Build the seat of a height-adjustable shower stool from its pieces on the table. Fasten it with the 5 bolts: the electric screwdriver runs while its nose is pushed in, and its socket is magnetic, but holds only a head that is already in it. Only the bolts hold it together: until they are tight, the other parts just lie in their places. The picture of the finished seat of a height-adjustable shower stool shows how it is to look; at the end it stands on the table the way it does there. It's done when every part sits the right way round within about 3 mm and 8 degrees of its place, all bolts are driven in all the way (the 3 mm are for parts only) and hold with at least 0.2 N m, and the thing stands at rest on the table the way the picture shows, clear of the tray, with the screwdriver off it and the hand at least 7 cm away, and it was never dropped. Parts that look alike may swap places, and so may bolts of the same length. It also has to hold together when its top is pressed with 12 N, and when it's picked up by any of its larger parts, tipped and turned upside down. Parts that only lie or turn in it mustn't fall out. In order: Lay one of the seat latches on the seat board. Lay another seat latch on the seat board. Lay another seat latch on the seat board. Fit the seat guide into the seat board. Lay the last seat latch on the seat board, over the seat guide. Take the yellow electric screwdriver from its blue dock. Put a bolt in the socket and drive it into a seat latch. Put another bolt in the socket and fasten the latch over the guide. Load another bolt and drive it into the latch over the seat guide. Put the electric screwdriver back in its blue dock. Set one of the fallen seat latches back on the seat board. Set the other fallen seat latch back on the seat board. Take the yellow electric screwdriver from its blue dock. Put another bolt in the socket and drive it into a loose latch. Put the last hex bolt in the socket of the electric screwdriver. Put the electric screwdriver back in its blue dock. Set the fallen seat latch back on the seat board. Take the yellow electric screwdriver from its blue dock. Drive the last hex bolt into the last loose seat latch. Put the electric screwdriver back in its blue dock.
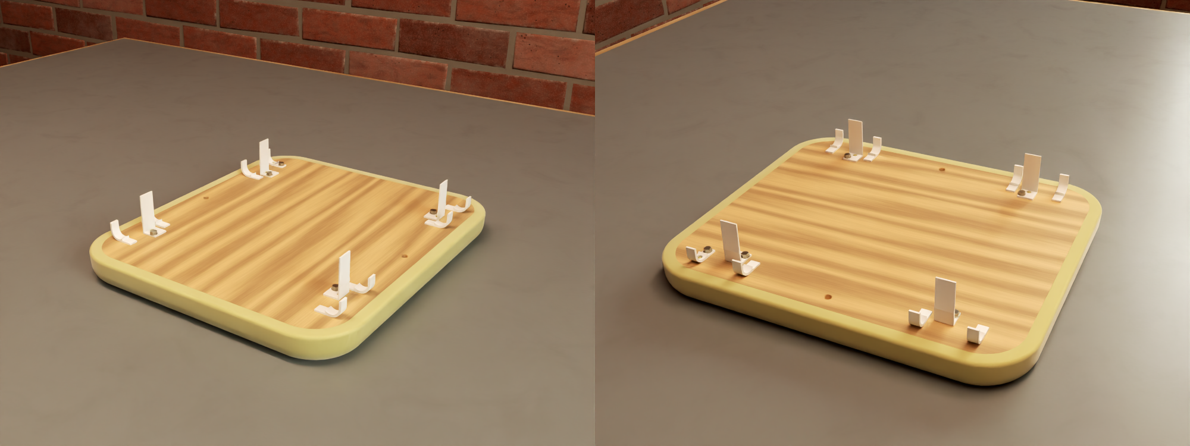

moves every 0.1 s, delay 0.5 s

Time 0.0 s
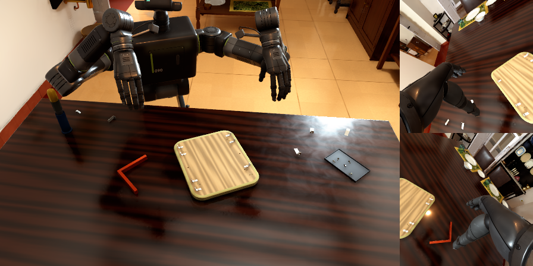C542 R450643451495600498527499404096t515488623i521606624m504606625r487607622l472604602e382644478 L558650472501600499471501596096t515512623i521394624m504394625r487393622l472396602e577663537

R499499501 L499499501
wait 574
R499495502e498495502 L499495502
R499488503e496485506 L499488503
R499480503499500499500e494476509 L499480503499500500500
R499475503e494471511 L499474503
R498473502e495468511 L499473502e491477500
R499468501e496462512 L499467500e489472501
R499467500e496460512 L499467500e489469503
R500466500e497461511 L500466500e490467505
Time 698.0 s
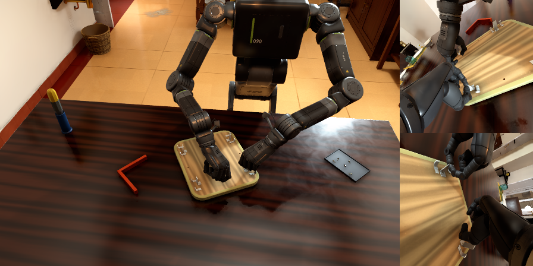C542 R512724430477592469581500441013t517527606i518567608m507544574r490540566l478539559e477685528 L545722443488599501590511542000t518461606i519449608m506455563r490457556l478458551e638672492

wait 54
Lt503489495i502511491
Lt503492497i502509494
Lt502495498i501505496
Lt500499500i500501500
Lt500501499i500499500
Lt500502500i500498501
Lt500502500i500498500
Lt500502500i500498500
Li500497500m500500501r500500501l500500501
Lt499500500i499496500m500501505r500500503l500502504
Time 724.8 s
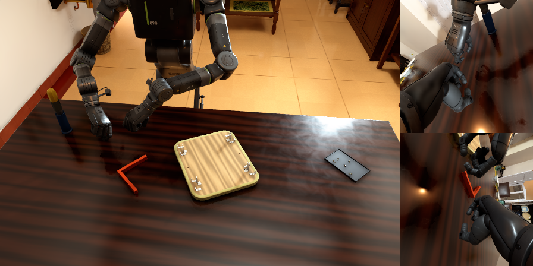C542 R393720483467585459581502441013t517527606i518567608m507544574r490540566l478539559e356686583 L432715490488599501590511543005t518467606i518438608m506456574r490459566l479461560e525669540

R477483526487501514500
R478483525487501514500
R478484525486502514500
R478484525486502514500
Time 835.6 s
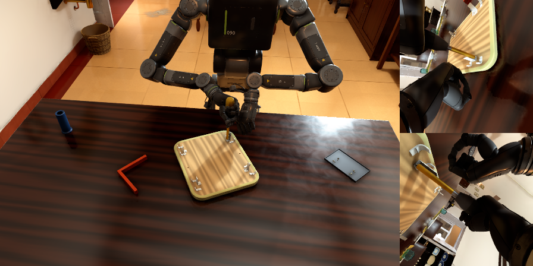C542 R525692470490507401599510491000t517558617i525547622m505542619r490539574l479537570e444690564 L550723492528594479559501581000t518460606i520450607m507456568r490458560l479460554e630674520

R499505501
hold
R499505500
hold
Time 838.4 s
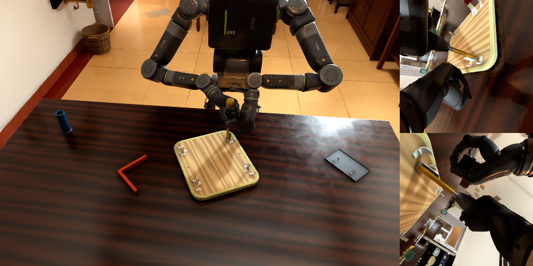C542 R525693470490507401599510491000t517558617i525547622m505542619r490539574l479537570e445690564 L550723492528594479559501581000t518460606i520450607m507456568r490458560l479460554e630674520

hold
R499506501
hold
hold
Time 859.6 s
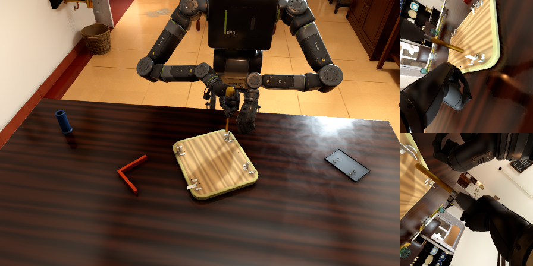C542 R525680470490506401599511491000t515558617i522548623m505541618r490539573l479537570e442685558 L550723491528594478559501581000t518460606i520450607m507456568r490458560l479460554e631674519

B514522500
hold
hold
hold
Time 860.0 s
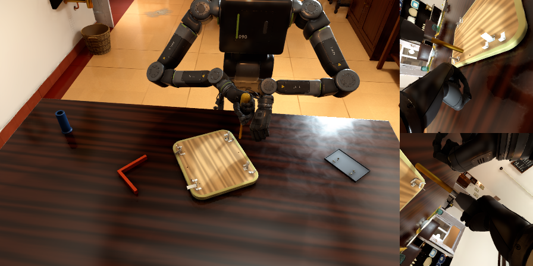C542 R540680457490506401599511491000t515558617i522548623m505541618r490539573l479537570e457685546 L566723479528594479559501581000t518460606i520450607m507456568r490458560l479460554e646674508

hold
hold
hold
hold
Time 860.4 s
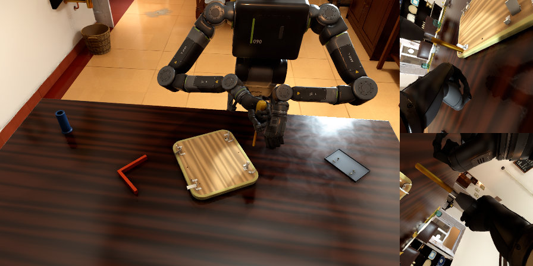C542 R550680449490507401599512491000t515558617i522548623m505541618r490539573l479537570e466685539 L576723471527594479559501581000t518460606i520450607m507456568r490458560l479460554e654674500

L500499501
hold
hold
hold
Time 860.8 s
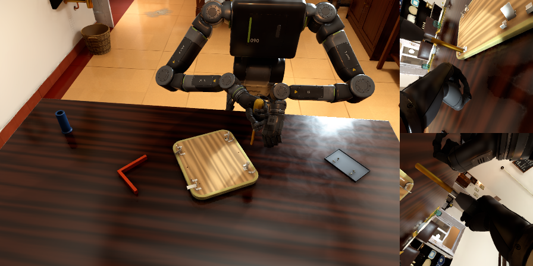C542 R548680451490506401599511491000t515558617i522548623m505541618r490539573l479537570e466685539 L574723472528594479559501581000t518460606i520450607m507456568r490458560l479460554e654674501

hold
hold
hold
hold
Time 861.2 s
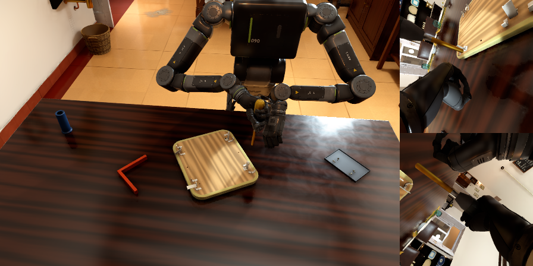C542 R549680450490506401599511491000t515558617i522548623m505541618r490539573l479537570e466685539 L574723472528594479559501581000t518460606i520450607m507456568r490458560l479460554e654674500

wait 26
R498498498502502499500 L504494500501500498500t500495498i500504498m500500501l500500501
R492497493504507498500 L512484497504500494500t501490494i502509494m499500500l501500500
R485495488505512497500t508507496 L520474493507500491500m500500498r500500498l500499498
R481494486506515497500 L527468491510500488500t502485491i503513491m500500497
R479493486507517496500 L531466490512501487500t501488493i502511493m500500497r500499497l500500498
R479492486507518495500 L533467490514502488500t502485491i503513491m500500497l500499498
R479491487507518494500 L535472490516503490500t502487491i503512492m500500499r500500499
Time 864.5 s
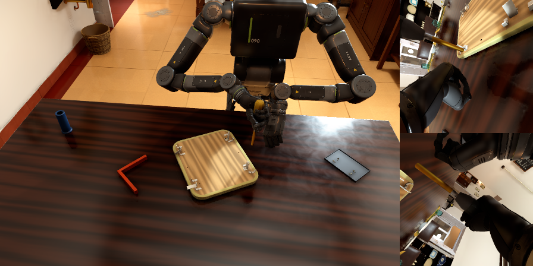C542 R548680450488508401599510489000t515558617i522548623m505541618r490539573l479537570e466685539 L576722472530593480559499581000t518459606i519450607m507456568r490458560l479460555e655674500

R480490489506518494500 L535479490517503492500t501492495i501505496m500500502r500501502l500500501
R480489492505518493500 L536486490517504495500t500500498i500497499m500500504r500501503l501503505e519480502
R480490494505518493500 L536494490518505499500t500504500i499494501m500500508r500502507l501502507
R480489496505517493500 L537498490517506502500r500501506
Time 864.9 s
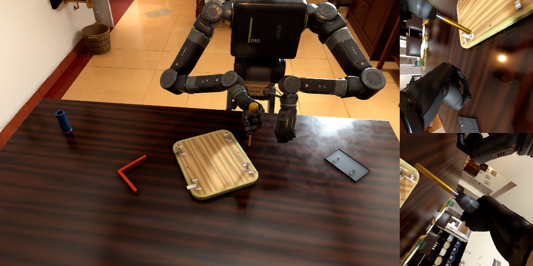C542 R539678444467517407594507468000t515558617i522548623m505541618r490539573l479537570e470687536 L588708468545589493558477578000t518459606i520450607m506456565r490458557l478459552e658664496

R481488497504517493500 L537500490516507505500i499496501m500500505l500500503
R482489499504518492500 L537501490515507508500r500500502
R483490502504518492500 L536502490513507510500t500501500m500500502l500500501
R484489504503517492500 L535504490511507512500r500500501
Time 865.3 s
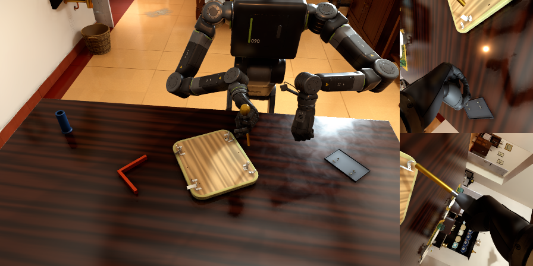C542 R529676439447528420583502445000t515558617i522548623m505541618r490539573l479537570e477688531 L603701464554584512558453566000t518459606i519448607m507456567r490459560l479460555e665655495

R485489505503517492500 L535509492509507514500
R487491505503515493500 L534514493506507516500t500501500i500499500
R491493504502511495500 L534520494504507517500
R495494503501507497500 L533525494502506517500
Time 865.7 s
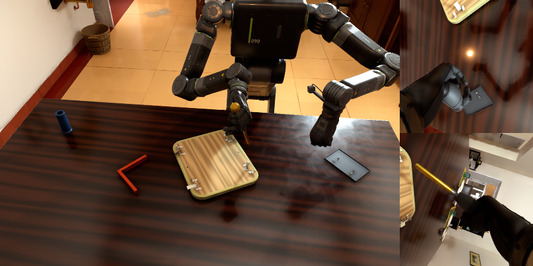C542 R520672439432539438566497425000t515558617i522548623m505541618r490539573l479537570e484688527 L618701459548584526569445548000t518463606i518443608m507456573r490460565l479461559e674651500

L533528494499506517500
R499498501500501499500 L530529494497505517500t500501500
L530531495496505517500
L525529497496504515500
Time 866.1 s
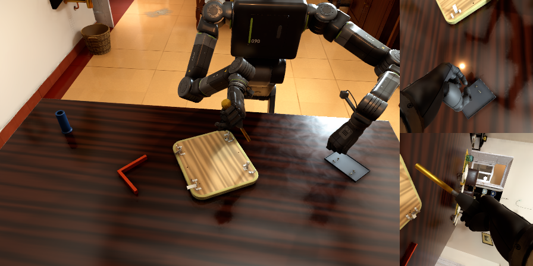C542 R514669441425549456548494412000t515558617i522548623m505541618r490539573l479537570e490688522 L633707455533589532584457534000t518464606i518442608m507456574r490460566l479461560e682652507

R499499502500500499500 L518522498496503511500e495509501
L510513499497502507500
L504505500
hold
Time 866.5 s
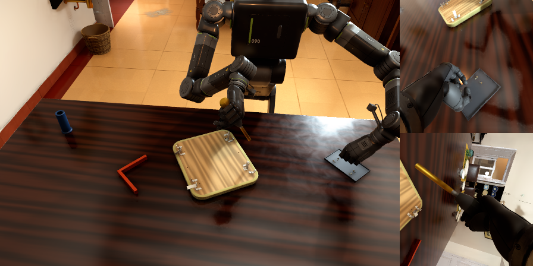C542 R514669441424550460544494410000t515558617i522548623m505541618r490539573l479537570e491687521 L646720452511595530594480527000t518464606i518442608m507456574r490460566l479461560e685656513

R499498501t507507497
hold
L500499501
hold
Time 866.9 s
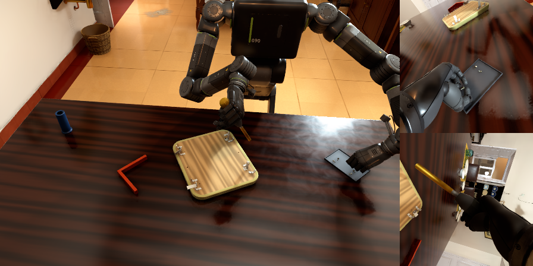C542 R514669442424550459544494410000t515558617i522548623m505541618r490539573l479537570e491687521 L653728451498597526597496524000t518465606i518442608m507456574r490460566l479461560e683661514

hold
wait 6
Rt507507496
hold
hold
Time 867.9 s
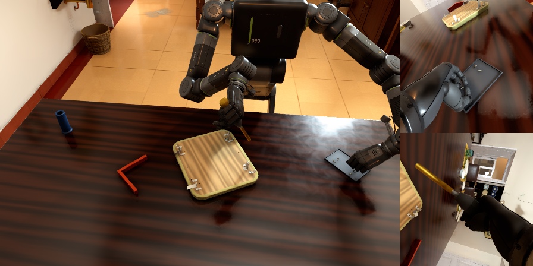C542 R514669441424550459544494410000t515558617i522548623m505541618r490539573l479537570e491687521 L653729451498597526597495524000t518465606i518442608m507456574r490460566l479461560e683661514

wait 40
Rt507506497
hold
hold
hold
hold
hold
hold
hold
hold
hold
hold
hold
hold
hold
hold
hold
hold
hold
hold
hold
hold
Ri498490495
hold
Rt506506497
hold
hold
hold
hold
hold
hold
hold
hold
hold
hold
hold
hold
hold
hold
hold
hold
hold
hold
hold
hold
hold
Ri496492496
hold
L497498502500502500500
L491498503500506501500
Rt505507497 L485499505500511501500
L482499506500515501500
L480499506500517501500
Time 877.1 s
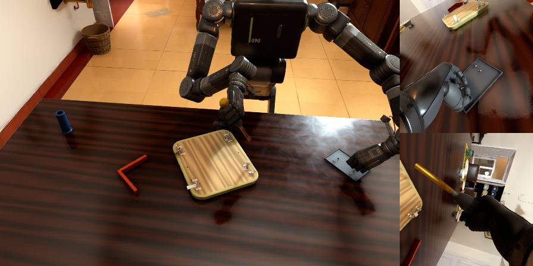C542 R514669441424550459544494410000t517558617i525547622m505541619r490539573l479537570e491687521 L653729451498597526597495524000t518465606i518442608m507456574r490460566l479461560e683661514

L480498506500518502500
Rt505507496 L480497507500517502500
L480497507500516502500
L483498507500515501500
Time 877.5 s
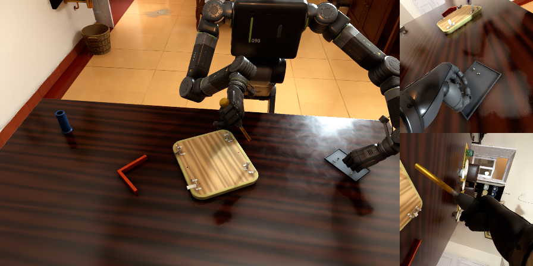C542 R514669441424550459544494410000t517558617i525547622m505541619r490539573l479537570e491687521 L649729452500597526599497513000t518465606i518442608m507456574r490460566l479461560e681662513

L488498505500511501500
L492498503500506501500
L496499502
hold
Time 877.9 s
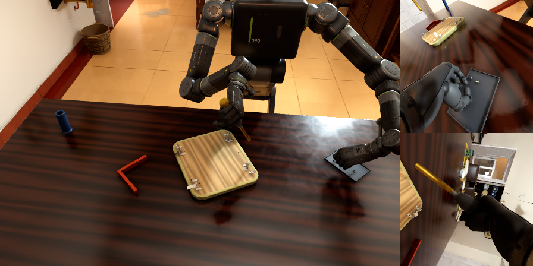C542 R514669441424550459544494410000t517559617i525547622m505542619r490539573l479537570e491687521 L641728454504597525599499487000t518465606i518442608m507456574r490460566l479461560e676663508

hold
hold
hold
hold
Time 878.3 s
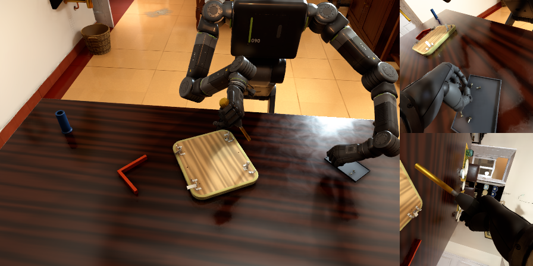C542 R514669441424550459544494410000t517559617i525547622m505542619r490539573l479537570e491687521 L636728455506597524596501474000t518465606i518442608m507456574r490460566l479461560e673664506

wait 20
Rt505507496
Ri495492497
hold
hold
hold
Rt508508496
hold
hold
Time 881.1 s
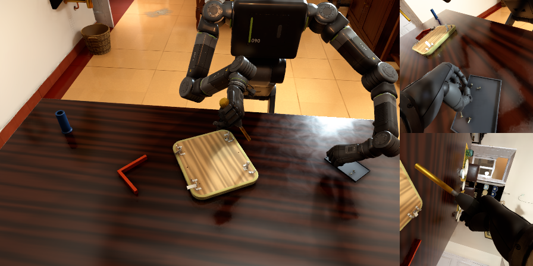C542 R514669441424550459544494410000t516559616i524548623m505542619r490539573l479537570e491687521 L636728456506597525597501474000t518465606i518442608m507456574r490460566l479461560e673664506

hold
hold
hold
hold
hold
hold
hold
hold
hold
Rt508507496
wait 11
Rt507507497
hold
hold
hold
L501499503
L505502510500498499500
L508505516500497499500
L508508514500498500500
L505509509500498500500e505501505
L501510504
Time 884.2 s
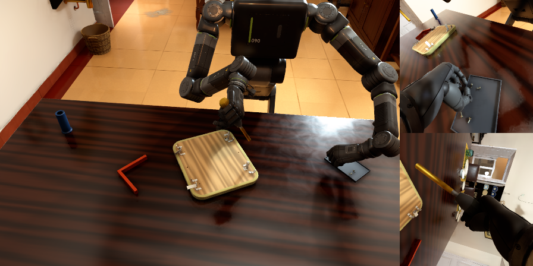C542 R514669441424550459544494410000t514558617i522549623m505540618r490539573l479537570e491687521 L636728456506597525597501474000t518465606i518442608m507456574r490460566l479461560e673664506

L499508501500500500500
L498505501
hold
hold
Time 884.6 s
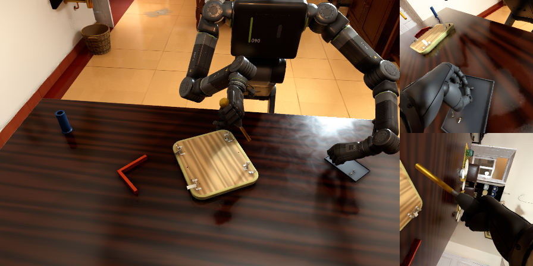C542 R514669442424550459544494410000t514558617i522549623m505540618r490539573l479537570e491687521 L639731460506597525597500477000t518465606i518442608m507456574r490460566l479461560e677665510

Ri498490495
Li500499500
Ri499490495
L500499501
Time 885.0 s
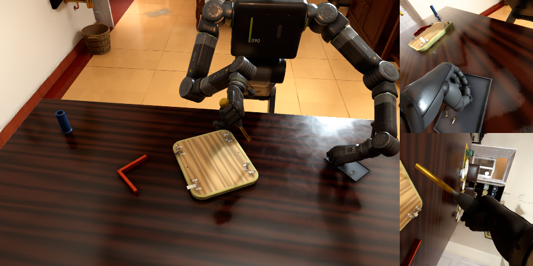C542 R514669441424550459544494410000t514558617i522549623m505540618r490539573l479537570e491687521 L640734461506597525597500477000t518465606i518442608m507456574r490460566l479461560e677665510

L500500501
Rt506506497
L499501501
Lt500500501i499500500
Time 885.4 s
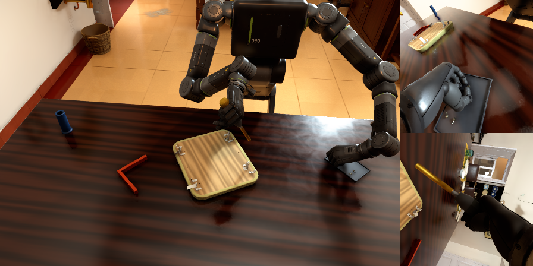C542 R514669441424550459544494410000t514558617i521548623m505540618r490539573l479537570e491687521 L639735461506597525597500477000t518465606i518442608m507456574r490460566l479461560e677666510

hold
hold
hold
Lt499501501i499499501
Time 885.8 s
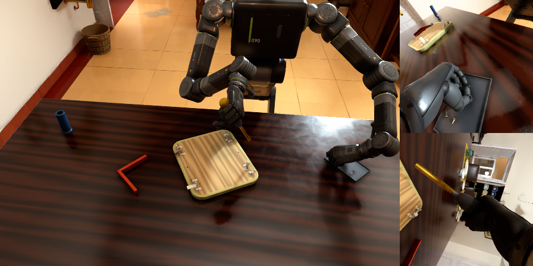C542 R514669442424550459544494410000t516558617i523548623m505541619r490539573l479537570e491687521 L640735461506597525597500477001t518464606i519441608m507456574r490460566l479461560e676666510

hold
hold
Le496511504
Lt499497501i500504501
Lt500496500
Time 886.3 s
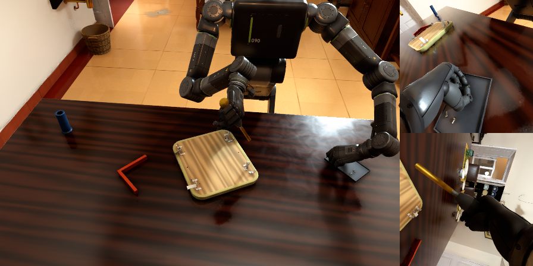C542 R514669441424550459544494410000t516558617i523548623m505541619r490539573l479537570e491687521 L640735461506597525597500477000t518464606i518441607m507456574r490460566l479461560e676666510

L500502502i501505500
Lt500497500i501505500
hold
Lt500502500i499500500
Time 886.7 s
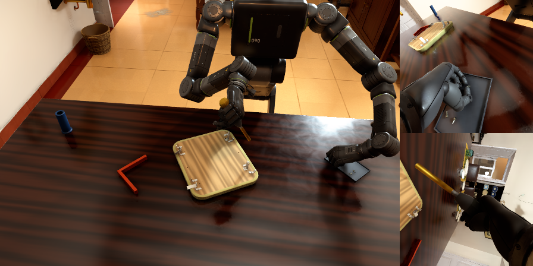C542 R514669441424550459544494410000t516558617i523548623m505541619r490539573l479537570e491687521 L639735461505597525597500477000t518464606i518442608m507456574r490460566l479461560e676667511

Lt500500499i500502499m500500499r500500499l500500499
Lt500499499m500500497r500500497l500500497
Lt500498499i500502499
Lm500500497r500500497l501500497
